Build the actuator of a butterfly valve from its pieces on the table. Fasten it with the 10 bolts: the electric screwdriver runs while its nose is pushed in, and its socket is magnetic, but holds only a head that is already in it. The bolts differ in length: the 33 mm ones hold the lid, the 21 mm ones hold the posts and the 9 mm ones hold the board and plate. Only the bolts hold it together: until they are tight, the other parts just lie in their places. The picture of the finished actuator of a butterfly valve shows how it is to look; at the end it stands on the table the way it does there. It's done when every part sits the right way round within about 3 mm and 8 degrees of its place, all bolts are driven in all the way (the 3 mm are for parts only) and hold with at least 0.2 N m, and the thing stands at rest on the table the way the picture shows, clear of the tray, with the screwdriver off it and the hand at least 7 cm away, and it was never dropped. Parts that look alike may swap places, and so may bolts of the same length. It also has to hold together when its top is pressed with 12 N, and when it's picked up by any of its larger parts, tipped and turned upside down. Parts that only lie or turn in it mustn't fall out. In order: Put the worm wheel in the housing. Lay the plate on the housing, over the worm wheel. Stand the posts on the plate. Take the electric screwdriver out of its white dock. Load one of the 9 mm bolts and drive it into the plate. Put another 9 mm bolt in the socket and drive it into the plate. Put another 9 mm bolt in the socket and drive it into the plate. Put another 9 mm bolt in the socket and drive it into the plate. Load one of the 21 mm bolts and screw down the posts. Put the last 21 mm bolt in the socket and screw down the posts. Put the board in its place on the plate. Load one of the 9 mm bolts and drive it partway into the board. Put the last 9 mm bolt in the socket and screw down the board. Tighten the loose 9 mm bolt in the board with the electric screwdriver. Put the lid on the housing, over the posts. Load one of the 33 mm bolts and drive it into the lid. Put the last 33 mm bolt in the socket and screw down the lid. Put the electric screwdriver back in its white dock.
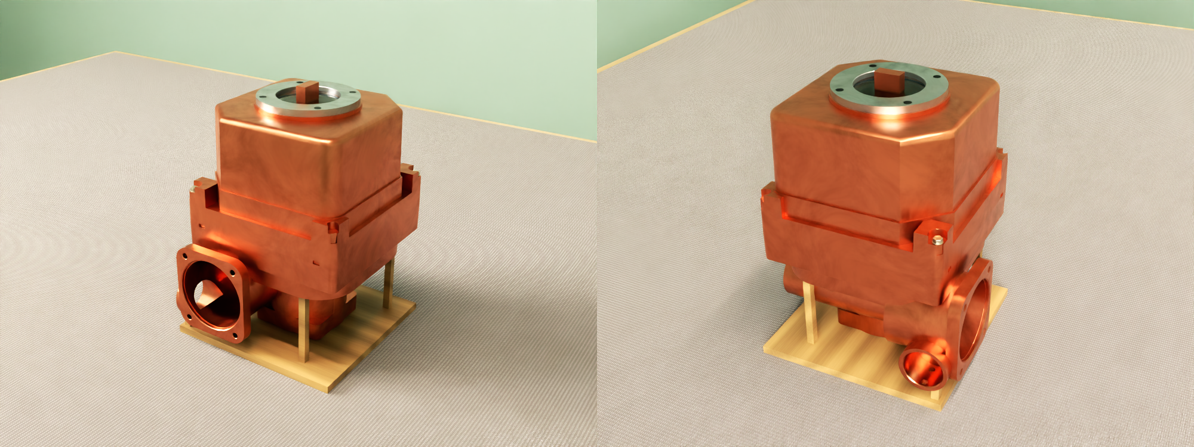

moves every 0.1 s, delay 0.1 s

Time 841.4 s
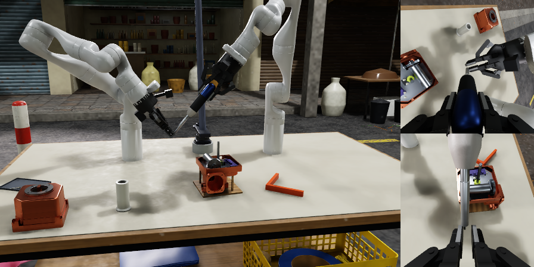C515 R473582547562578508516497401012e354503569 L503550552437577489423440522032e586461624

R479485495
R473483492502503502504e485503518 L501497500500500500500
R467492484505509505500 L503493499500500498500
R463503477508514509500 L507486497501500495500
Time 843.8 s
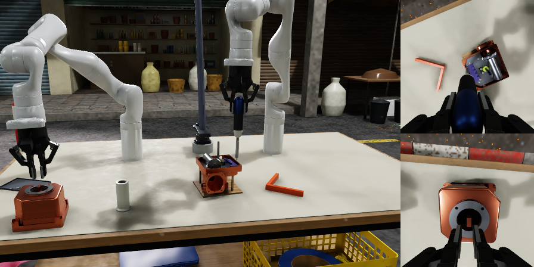C515 R383599483499600497403498477016e369499559 L531561540500600500402500518032e573469604

R500500500
hold
hold
hold
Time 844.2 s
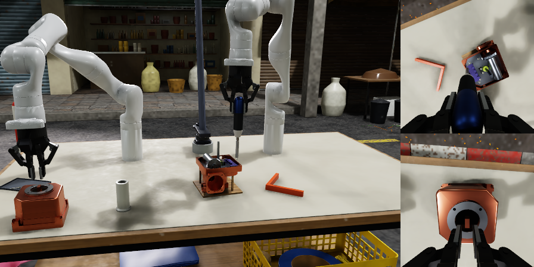C515 R383599483498600497403498477016e369499559 L531561540500600500402500518032e573469604

hold
hold
hold
hold
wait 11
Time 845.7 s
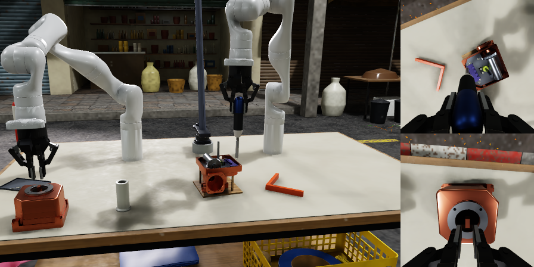C515 R383599483498600497403498477016e369499559 L531561540500600500402500518032e573469604

hold
hold
hold
hold
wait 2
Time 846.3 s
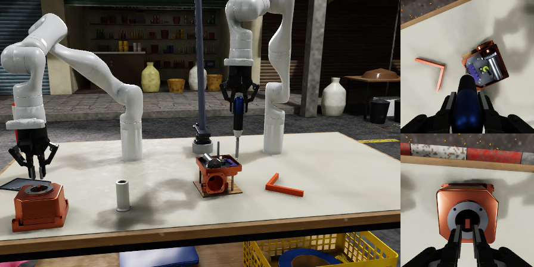C515 R383599483498600497403498477016e369499559 L531561540500600500402500518032e573469604

hold
hold
hold
hold
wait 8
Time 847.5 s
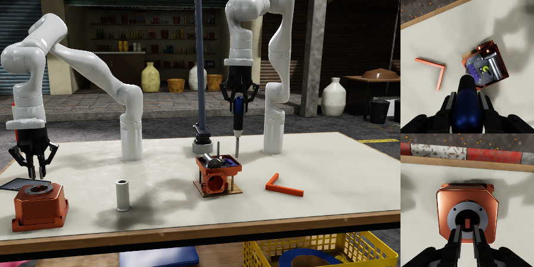C515 R383599483498600497403498477016e369499559 L531561540500600500402500518032e573469604

hold
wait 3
L500502500
L500504500
L500505501
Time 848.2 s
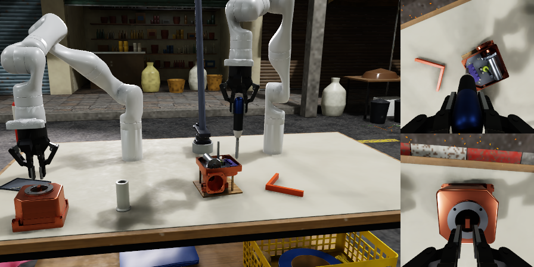C515 R383599483498600497403498477016e369499559 L531562539500600500402500518032e573469603

L499505501
L499505500
L500504500
L500504500
